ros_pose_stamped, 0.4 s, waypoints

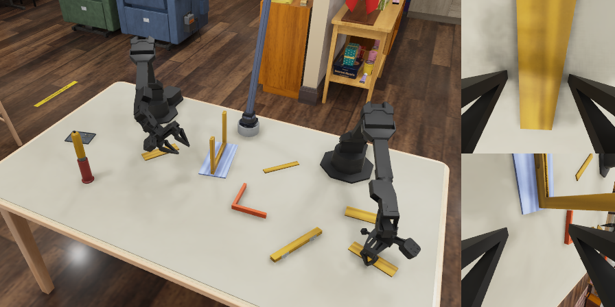R 383 -123 879, -21 67 -71, -10 71 70, 66. L 498 652 772, 0 0 -100, -95 32 0, 66. Camera 1441 582 1843, -71 -33 -62, -43 90 0
right_pose: {position: {x: 0.3826, y: -0.1230, z: 0.8791}, orientation: {x: 0.087, y: -0.921, z: -0.370, w: 0.078}}
right_gripper: {position: 0.0660}
left_pose: {position: {x: 0.4983, y: 0.6520, z: 0.7722}, orientation: {x: -0.583, y: 0.812, z: 0.000, w: 0.003}}
left_gripper: {position: 0.0660}

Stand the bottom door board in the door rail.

right_pose: {position: {x: 0.3826, y: -0.1230, z: 0.8791}, orientation: {x: 0.088, y: -0.921, z: -0.370, w: 0.078}}
left_pose: {position: {x: 0.4969, y: 0.6532, z: 0.7720}, orientation: {x: -0.585, y: 0.811, z: 0.001, w: 0.001}}
left_gripper: {position: 0.0426}
